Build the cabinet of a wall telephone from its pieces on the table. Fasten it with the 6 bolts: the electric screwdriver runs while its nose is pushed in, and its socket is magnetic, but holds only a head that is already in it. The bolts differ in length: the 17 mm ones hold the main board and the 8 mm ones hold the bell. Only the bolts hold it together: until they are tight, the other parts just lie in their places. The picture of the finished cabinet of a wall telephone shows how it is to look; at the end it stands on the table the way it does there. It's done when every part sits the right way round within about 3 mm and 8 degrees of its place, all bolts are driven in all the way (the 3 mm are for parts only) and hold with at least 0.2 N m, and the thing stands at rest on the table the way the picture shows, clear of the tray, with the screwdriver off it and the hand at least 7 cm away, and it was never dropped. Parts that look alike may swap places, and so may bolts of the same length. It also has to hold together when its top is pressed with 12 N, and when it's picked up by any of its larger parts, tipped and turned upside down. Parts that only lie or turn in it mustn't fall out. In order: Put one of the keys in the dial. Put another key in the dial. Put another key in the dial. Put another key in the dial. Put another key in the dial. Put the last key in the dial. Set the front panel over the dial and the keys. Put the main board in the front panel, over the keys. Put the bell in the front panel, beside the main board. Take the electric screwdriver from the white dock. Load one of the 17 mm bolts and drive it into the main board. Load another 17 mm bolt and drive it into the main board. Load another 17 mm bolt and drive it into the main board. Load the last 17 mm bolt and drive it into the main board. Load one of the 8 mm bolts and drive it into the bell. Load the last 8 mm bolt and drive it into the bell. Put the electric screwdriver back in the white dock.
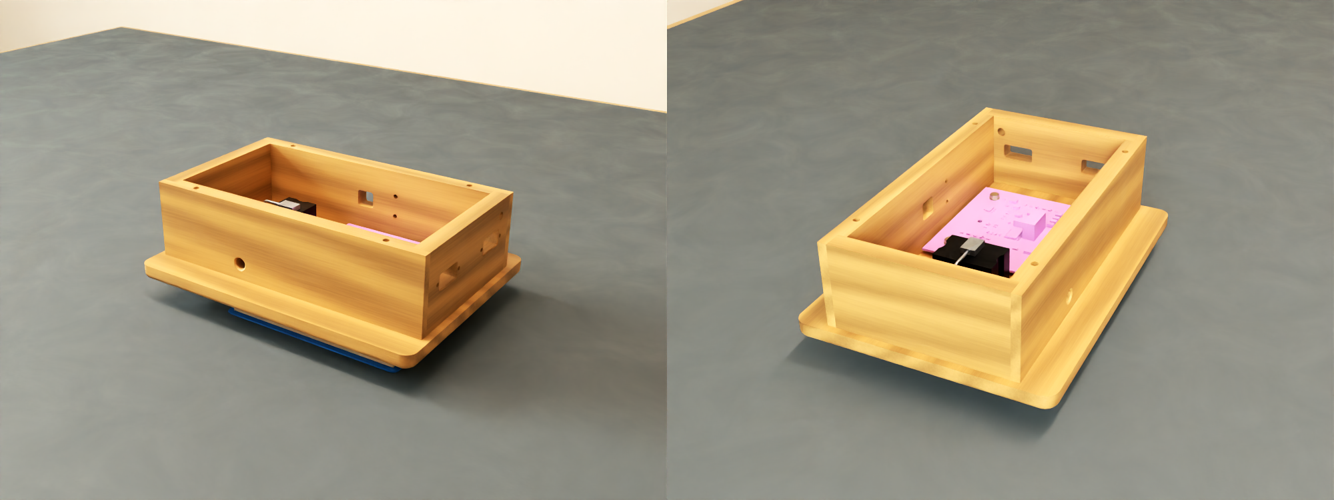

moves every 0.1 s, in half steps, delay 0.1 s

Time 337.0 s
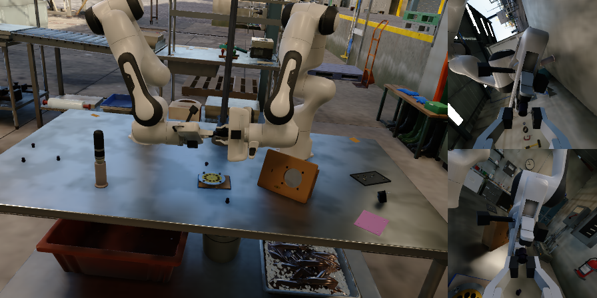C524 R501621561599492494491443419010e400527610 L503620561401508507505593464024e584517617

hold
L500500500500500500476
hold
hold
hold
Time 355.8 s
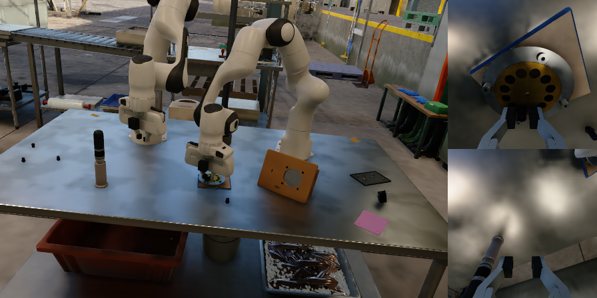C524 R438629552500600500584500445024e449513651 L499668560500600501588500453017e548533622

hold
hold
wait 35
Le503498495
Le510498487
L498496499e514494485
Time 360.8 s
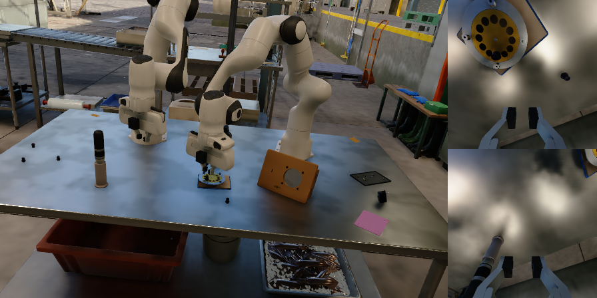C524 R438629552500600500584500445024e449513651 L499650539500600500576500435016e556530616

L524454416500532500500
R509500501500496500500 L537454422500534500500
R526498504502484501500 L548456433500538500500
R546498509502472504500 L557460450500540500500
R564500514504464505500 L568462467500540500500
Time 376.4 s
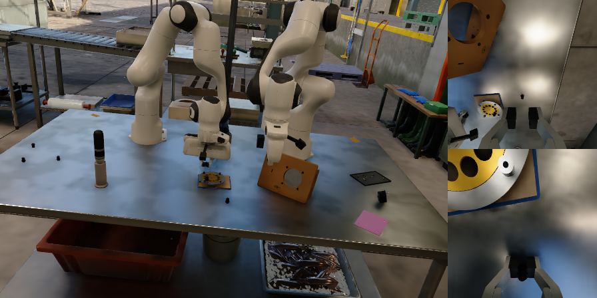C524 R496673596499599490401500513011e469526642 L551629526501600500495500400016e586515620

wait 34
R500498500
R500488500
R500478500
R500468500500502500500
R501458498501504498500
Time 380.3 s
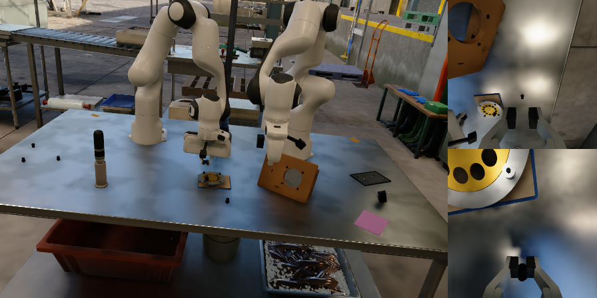C524 R495669596499599490401500513010e467524644 L551629526501600500495500400016e586515620

R501446494504506493500
R501436487505512489500 L498498503501502503500
R502428482509520482500 L485490512500512504500
R503422476513526475500 L471482524499524509500
R503418469519532469500 L455474535498534511500
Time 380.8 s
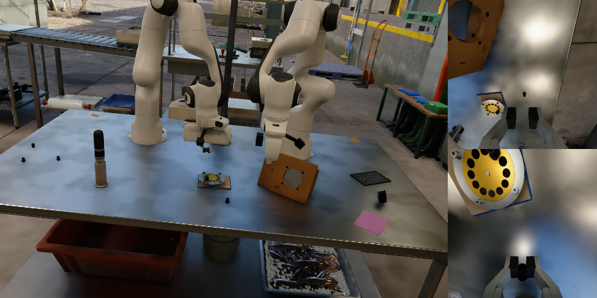C524 R496653593510599494404511526010e451515647 L549627528498600500489500401016e586514621

R503418464524536465500 L449468541498540515500
R501424461530540462500 L435462552496548518500
R500432458533542462500 L429460557495552520508
R500440458538540462500 L424458562493554519500
R500446458539538463500 L427456558490554520500
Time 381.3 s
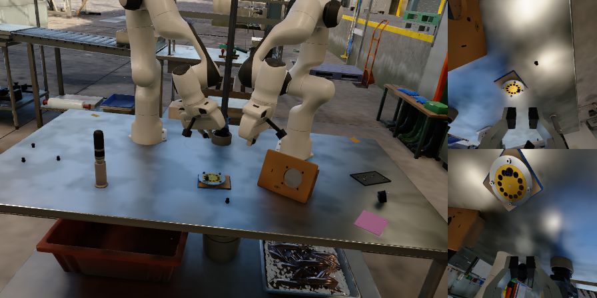C524 R496632583543590509427528563010e422510643 L532618541483598500448491415016e590511631

R502456459543536465500 L427452558489556521500
R502466459546534467500 L429452557487554520500
R499478460548530468500 L434462553487548518500
R495488462548528471500 L436474550487542518500
R496494465545522473500e670516511 L443488543491534515500
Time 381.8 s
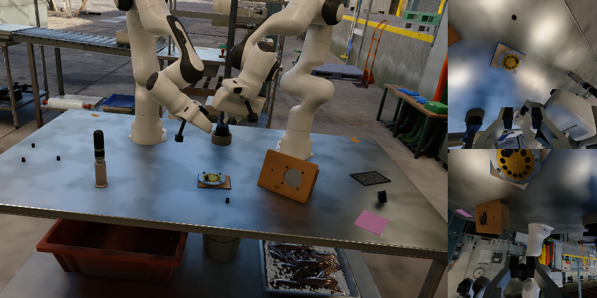C524 R496623572573564524460512591010e419511638 L513607556465594501418470452024e595509641

R498498466539518475500 L450502532493528512500
R497512475537514478500 L460516522493518507500
R498516480529512483500 L470524514495510504500
R497514489518508490500 L480526506
R498508496 L487524502
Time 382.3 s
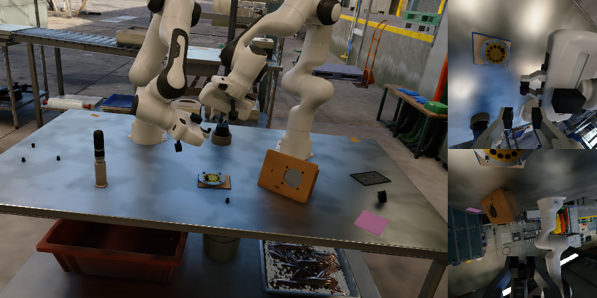C524 R496624564587541529474487596010e452518635 L502609563458591502413461471024e592509640

L494514501
L498504499
hold
hold
hold
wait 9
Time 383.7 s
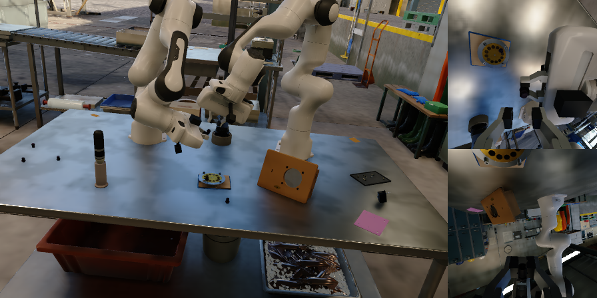C524 R496624564587540529474486596010e454519634 L501612563458591502413461470024e590509639

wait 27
Le507500493
hold
Le508500491
hold
Le508500491
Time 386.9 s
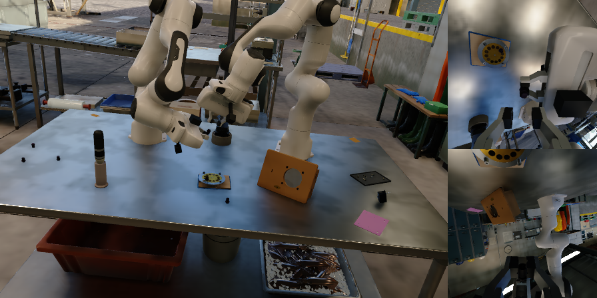C524 R496624564587540529474486596010e454519634 L501612563458591502413461470024e591509637

hold
Le512500488
hold
Le514502485
Le519502481
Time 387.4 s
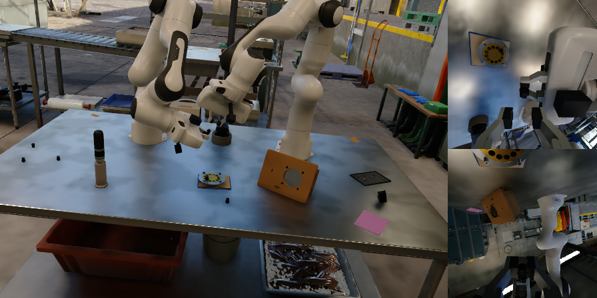C524 R496624564587540529474486596010e454519634 L501612563458591502413461470024e594510635

Le520504479
Le521504478
Le526506474
Le531508470
Le533510466
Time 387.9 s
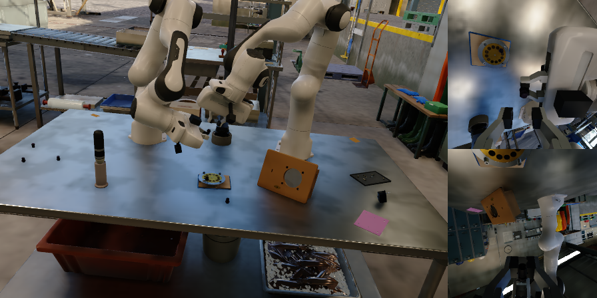C524 R496624564587540529474486596010e454519634 L501612563458591502413461470024e599511629

Le536512464
Le538514462
Le538518462
Le539520460
Le539522460
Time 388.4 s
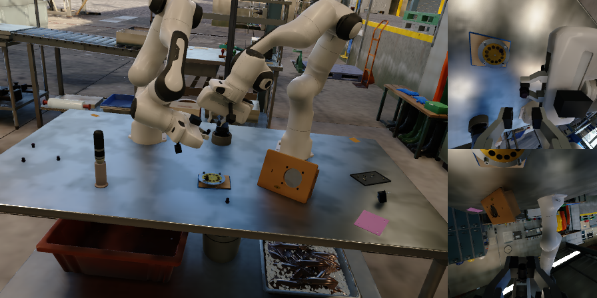C524 R496624564587540529474486596010e454519634 L501612563458591502413461470024e609514619

Le539526460
Le540528459
L500500500499502502500e537530459
L499502502497508501500
L500502500494516501500
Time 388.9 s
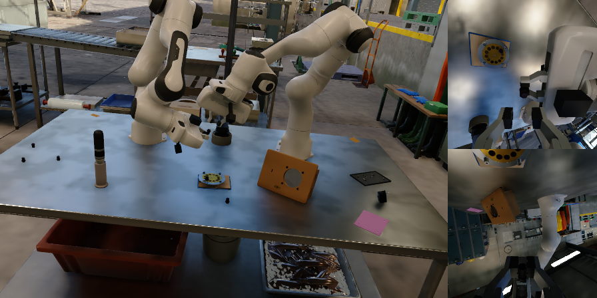C524 R496624564587540529474486596010e454519634 L501612563458591502413460472024e619521609

L497502501490522501500
L498502499487526502500
L497502501486532501500
L500502500486532501500
L499502502486534501500
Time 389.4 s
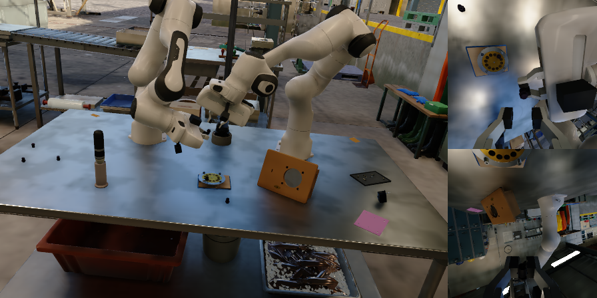C524 R496624564587540529474486596010e454519634 L500612563458591502409458498024e621524605

L500502500484534499500
L498504499483532501500
L498504499485532502500
L498504499486532501500
L498504499486532501500
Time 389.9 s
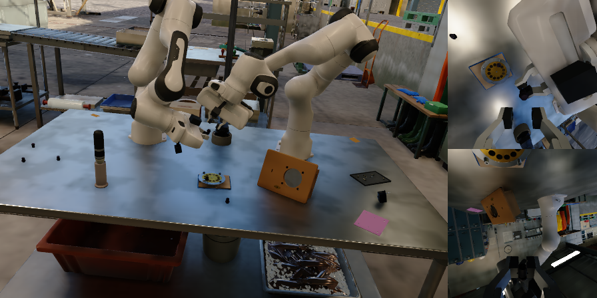C524 R496624564587540529474486596010e454519634 L500613563458591502415460533024e623527601

L496502502486534501500
L497502501484534499500
L499504502484532499500
L500504500486532501500
L498504499485532502500
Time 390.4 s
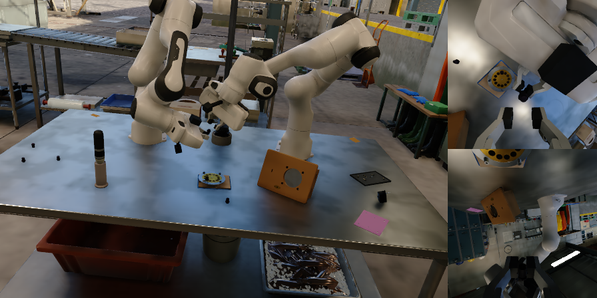C524 R496624564587540529474486596010e454519634 L500614564459591502430467564024e625531598

L498502499485532502500
L500502500486534501500
L498502499486534501500
L497502501484532499500
L499504502484532499500
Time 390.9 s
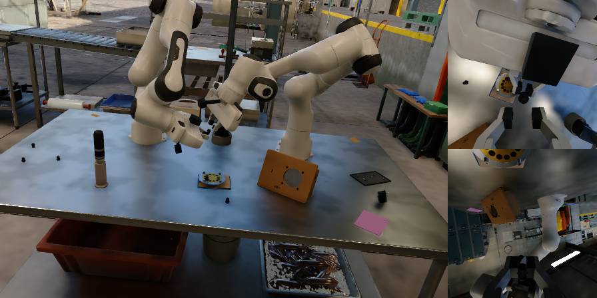C524 R496624564587540529474486596010e454519634 L499615563458591502456478587024e628536594

L499504502486532501500
L499504502486532501500e514528481
L497502501485534502500
L497502501485534502500
L499502502484532499500
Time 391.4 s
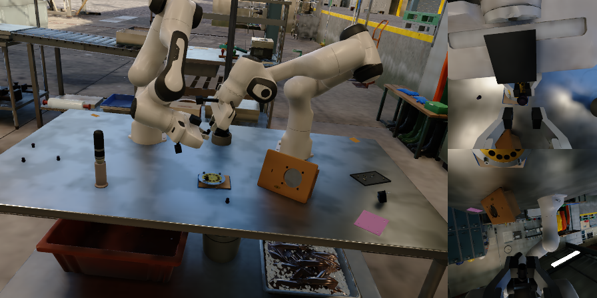C524 R496624564587540529474486596010e454519634 L499616564458591502486492599024e630541590

L500504500484532499500
L500504500486532501500
L498502499486532501500
L497502501486532501500
L497502501484534499500
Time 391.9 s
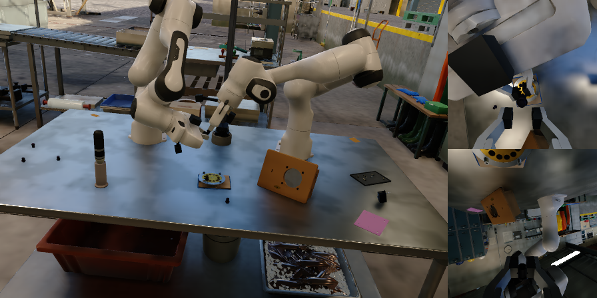C524 R496624564587540529474486596010e454519634 L498617564458591501517507598024e632545588

L497502501484534499500
L497502501486532501500e507524488
L499504502488526500500e522568471
L501502503490520501500e535638451
L500500500493514500500e530688448
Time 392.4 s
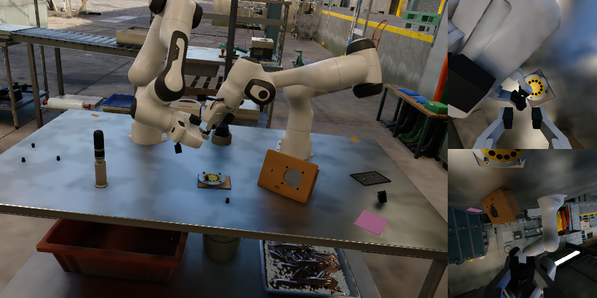C524 R496624564587540529474486596010e454519634 L498617564458591501545519587024e634554584

L499500497496508500500e507706462
L498502499e484684481
Le483604494
hold
hold
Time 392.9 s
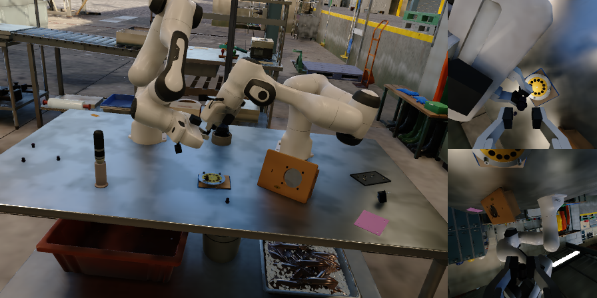C524 R496624564587540529474486596010e454519634 L498617564458591501550522584024e636598576

R500500500
hold
hold
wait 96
L502498501500500500484
L504488500
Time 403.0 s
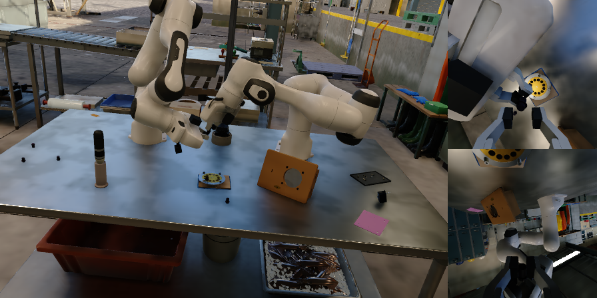C524 R496624564587540529474486596010e454519634 L498617564458591501550522584024e636598576

L510478499e505498503
L513470498500500500513
L514466499500500500520e508496502
L513468501
L513474501
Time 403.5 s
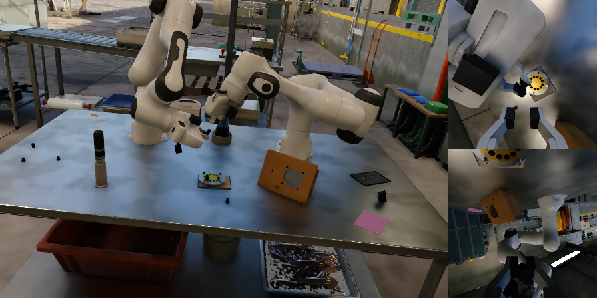C524 R496624564587540529474486596010e454519634 L501610564458591501550522584026e637597576

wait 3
L500500500
hold
hold
L500498500500498500500
L504494498500496500500
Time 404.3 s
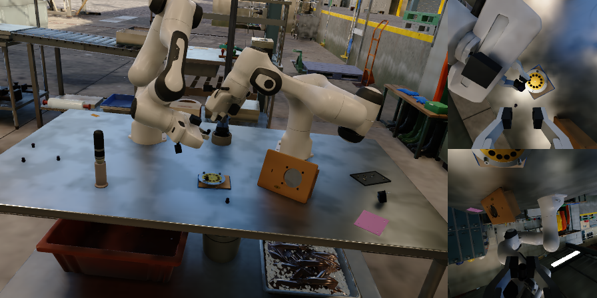C524 R496624564587540529474486596010e454519634 L502608564458591501550522584026e638596577

L510488492503492499500
L518482485504486500500
L524474484504480500500e521472511
L529466483507474500500e527456514
L534458479510470499500e529450518
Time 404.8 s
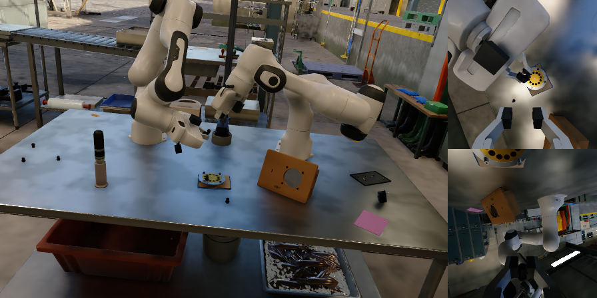C524 R496624564587539529474486596010e454519634 L506604562458591498540520589026e641592578

L540454478510464499500e530446523
L542448481512460500500e533438530
L545444483512456500500e535432535
L546442486514452499500e533426542
L545440492516448501500e531422549
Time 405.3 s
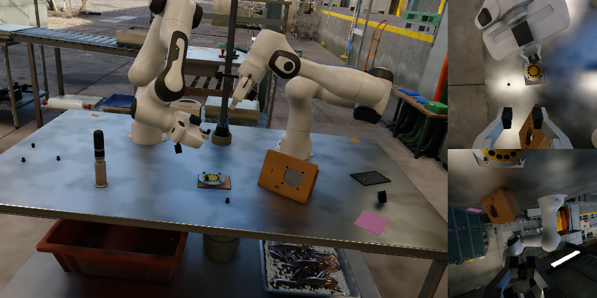C524 R496624564587539529474486596010e454519634 L517591556460591493506510599026e650577585

L543440498516444501500e526416556
L540442504517442499500e519414564
L534446509519440500500e512412568
L528452515519436500500e504412573
L521458520520434498500e492412577
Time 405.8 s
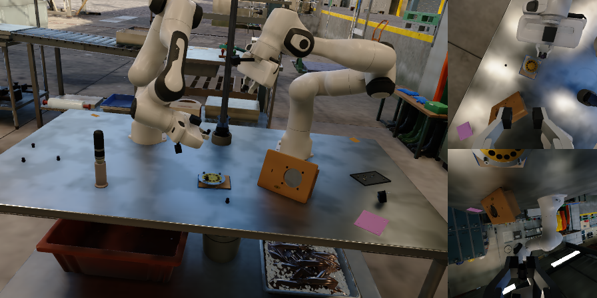C524 R496624564587539529474486596010e454519634 L528575556466593488453494588026e656554601

L511466523522432499500e481412577
L503476525522430499500e471418578
L496488526522428499500e460422576
L488500523521428496500e449426572
L483510520521428496500e438432565
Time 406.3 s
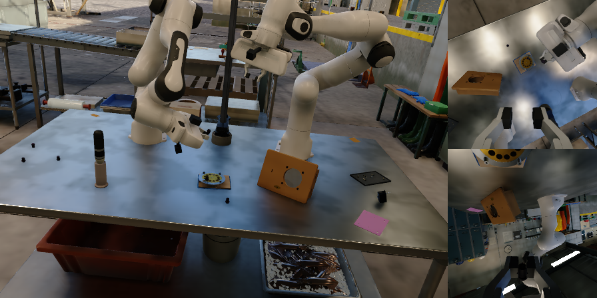C524 R496624564587539529474486596010e454519634 L530567563475596487409482537026e650531623

L477516519522426499500e432440561
L472520515521426501500e427446558
L464526513519428500500e418452553
L458530507517428503500e412460544
L451536503516428505500e410468536
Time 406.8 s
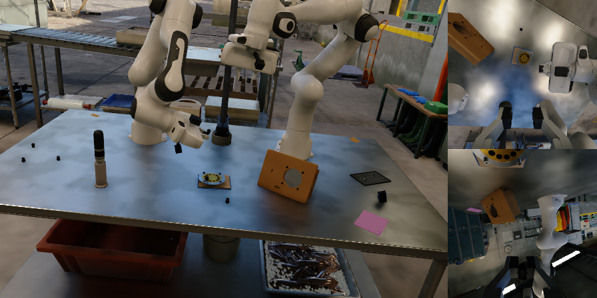C524 R496624564587539529474486596010e454519634 L523572568484598492408483465026e631515639

L450544497516432505500e410476524
L448552494516436505500e412482514
L451558491517438506500e418490503
L457562490517442506500e424494493
L462564489517444506500
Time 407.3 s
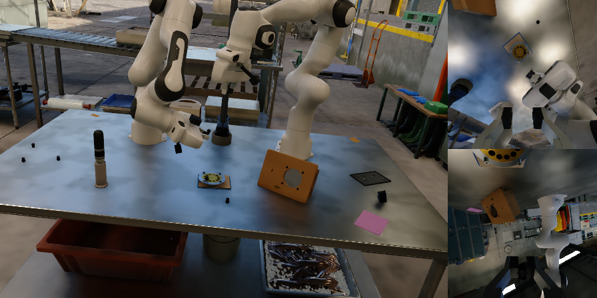C524 R496624564587540529474486596010e454519634 L510585567484599498450490414026e606508645

L470564488517450506500e443502481
L476560490516456505500
L480554490516460505500
L484546492514466504500
L488538493512472503500
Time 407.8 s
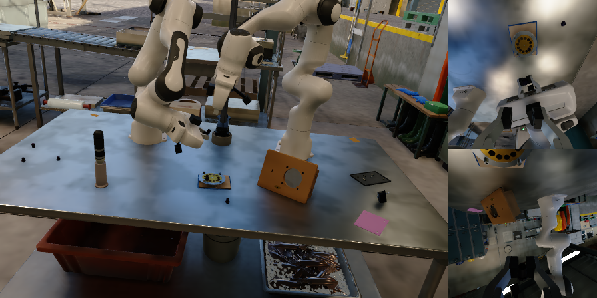C524 R496624564587540529474486596010e454519634 L502602564480598506495505400026e592509639

L490528496511478502500
L493520496506484501500
L497512498502492501500
hold
hold
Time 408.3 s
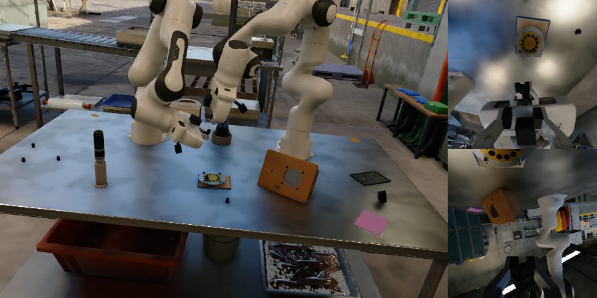C524 R496624564587540529474486596010e454519634 L499609563477597510515513402026e587510635

hold
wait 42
L500502500
L497512501501500503500
L494522501502500504500
L493528503502500504500
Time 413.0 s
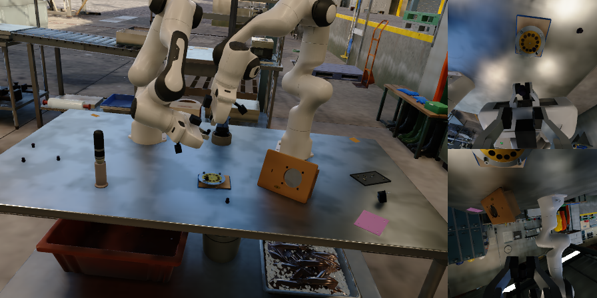C524 R496624564587540529474486596010e454519634 L499611563476597510514514402026e586510635

L493530503
L492528502501500503500
L492526502501500503500
L494518501
L497512501
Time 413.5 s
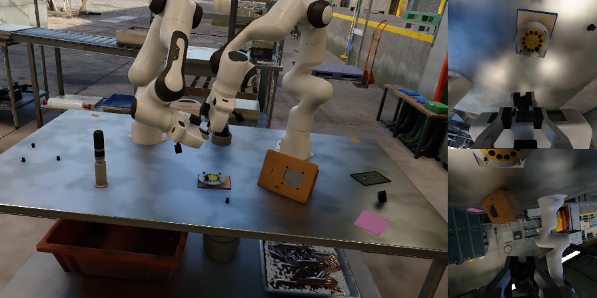C524 R496624564587540529474486596010e454519634 L497618563473596511514515402026e582512633

hold
hold
hold
L500500500
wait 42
L500500500500500500494
L500498500
L500498500500500500474
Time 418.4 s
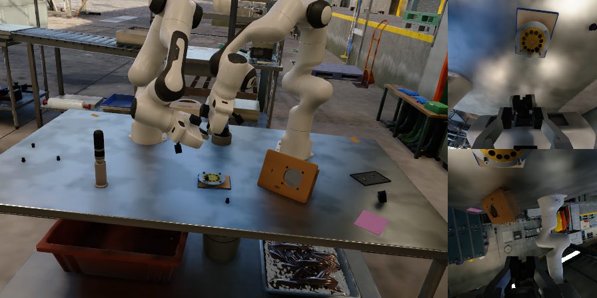C524 R496624564587540529474486596010e454519634 L497619564473596511514515402026e582512632

L500498500
hold
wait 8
R500500500500500500514
hold
hold
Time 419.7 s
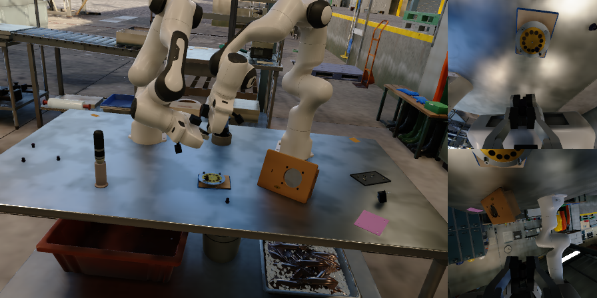C524 R496624564587540529474486596010e454519634 L497619564473596511514515402010e582512632

hold
hold
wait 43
R494498499 L502494501
R483492497 L503486499
R475484491503500499500 L507480497501496503500
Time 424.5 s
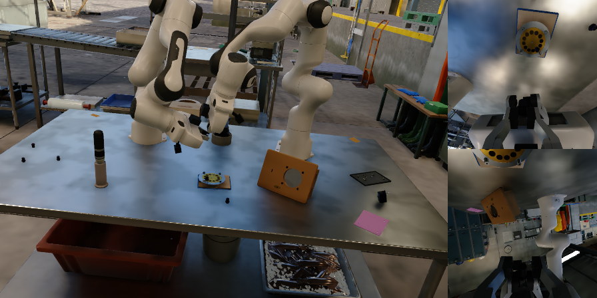C524 R495624564587540529474486596024e454519634 L497618564473596511514515402010e582512632

R470478488 L508480495503490507500
R469468486506504499500 L509480494507484511500
R470456484511510497500 L512482491512476515500
R479448485518516497500 L514488490515466521500
R491444485525522494500 L512494488521458527500
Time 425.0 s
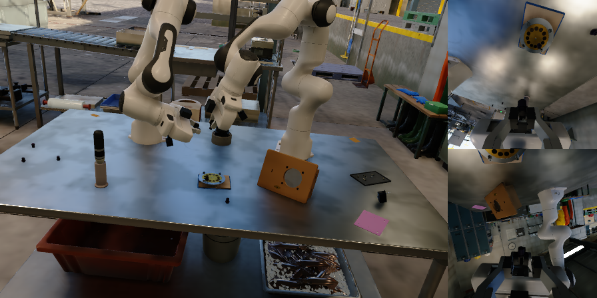C524 R487615561589536527479480596024e447516634 L499613562462592512527523407010e586511634

R502446482531528491500 L512502488526454530500
R506452483539532491500 L512504488529452532500
R508470484542532489500 L512504488533452534500
R507494481544532485500e514502497 L513504487536454534500
R513514482540528485500 L513504487540458534500
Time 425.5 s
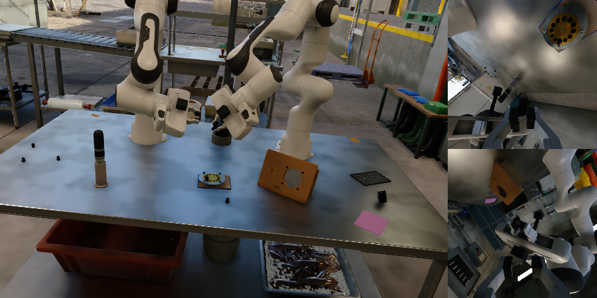C524 R488604556597522511501448586024e430511638 L503613559432573511551557436010e589510635

R514526485536526484500 L513504487543462533500
R519534488529520487500 L514502485545466535500
R525536490522516490500 L513504487546468536500
R530534493514510492500 L515506488551472536500
R534524495508506495500 L515506491552476537500
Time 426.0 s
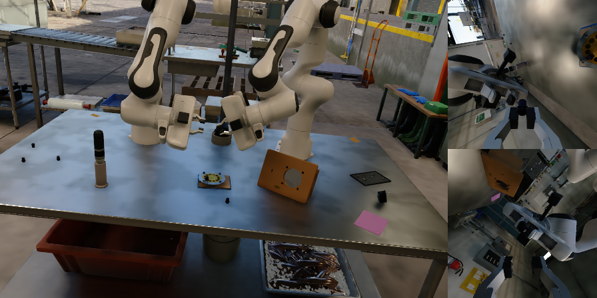C524 R493611552600509497509425566024e447516634 L506614555410543508541590485010e588511630

R533516497504504498500 L517504487552480537500
R531508500 L515504488553484535500
R522502499 L515504488552488534500
L514502490546490533500
L512502491538494526500
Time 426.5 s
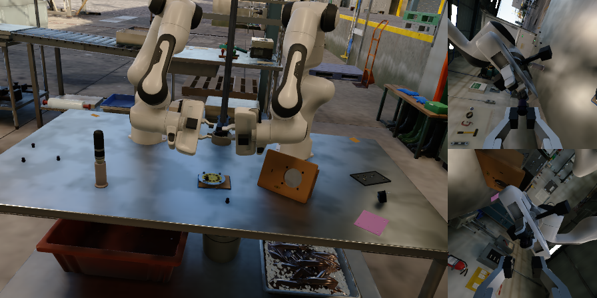C524 R501614552600508495509424564024e454520633 L510615552400508504509593536010e585515620

L509504494531498522500
L507504497521500515500
L503502499509500508500
hold
L499502502
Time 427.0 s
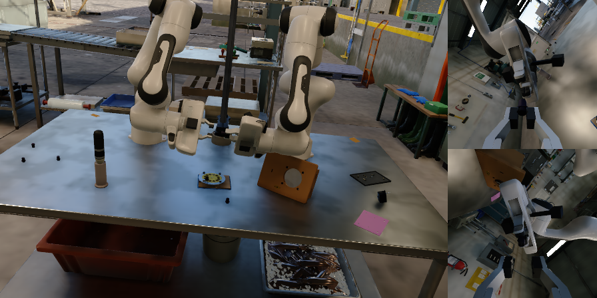C524 R501614552600508495509424564024e454520633 L511615551400493502495584555010e582519613

hold
hold
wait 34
R506502499
R513502498503498499500
R522502499506498499500
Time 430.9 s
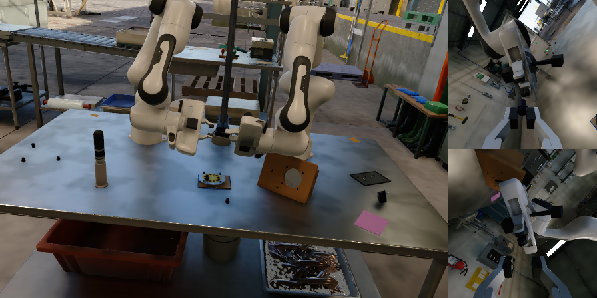C524 R501614551600508495509424564024e454520633 L511615551400493502495584554010e582519613

R525504497
R530504497504500498500
R528502496
R524502496503500499500
R517502499
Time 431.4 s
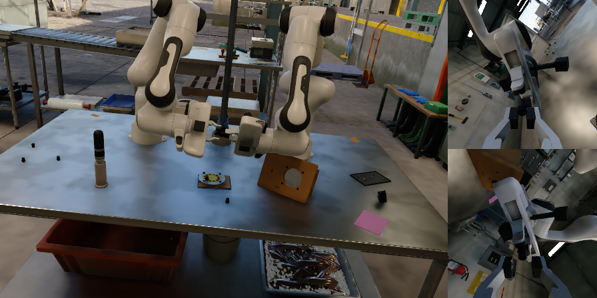C524 R508615551600507496508421561024e459522632 L511615551400493502495584554010e582519613

R512502500
hold
hold
hold
R500500500500500500476
hold
